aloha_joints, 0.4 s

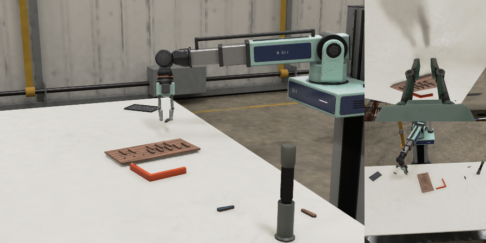R joints 23 86 85 92 16 -88 -98, 651 -190 65, 7 26 -96, -96 27 0, 26. Torso joints 600. Base. Camera 1271 1816 601, -31 -91 -26, -95 33 -1
[0.403, 1.498, 0.085, 0.092, 0.271, -1.534, -1.713, 0.27, 0.600, 0.000, 0.000, 0.000]

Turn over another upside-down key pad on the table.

[0.607, 1.483, 0.089, 0.096, 0.367, -1.546, -1.738, 0.27, 0.600, 0.000, 0.000, 0.000]
